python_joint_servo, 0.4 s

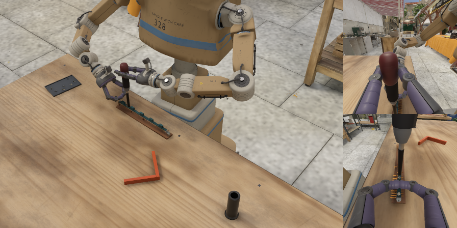R joints 30 43 -41 105 -54 5 128, 362 -97 57, 12 86 -50, 99 -14 0, 0, tips 0 -7 129, 0 4 129. L joints 65 32 -84 105 -11 19 153, 348 -70 223, -7 -99 -8, -100 7 2, 14, tips 0 -7 151, 0 -38 157. Torso joints 446. Base. Camera 1352 843 1178, -61 -42 -67, -56 83 -1
right.servo_j([0.523, 0.755, -0.720, 1.824, -0.946, 0.084, 2.238])
right.gripper.move(0.000)
right.move_thumb(0.000, -0.007, 0.129)
right.move_index(0.000, 0.004, 0.129)
left.servo_j([1.130, 0.562, -1.474, 1.831, -0.195, 0.331, 2.669])
left.gripper.move(0.014)
left.move_thumb(0.000, -0.007, 0.151)
left.move_index(0.000, -0.038, 0.157)
torso.move(0.446)
base.move(0.000, 0.000, 0.000)

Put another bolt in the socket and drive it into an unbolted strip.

right.servo_j([0.524, 0.755, -0.720, 1.822, -0.947, 0.085, 2.238])
right.move_thumb(0.000, -0.005, 0.128)
right.move_index(0.000, 0.000, 0.127)
left.servo_j([1.050, 0.593, -1.456, 1.989, -0.120, 0.045, 2.646])
left.gripper.move(0.000)
left.move_thumb(0.006, -0.057, 0.111)
left.move_index(-0.006, 0.025, 0.139)
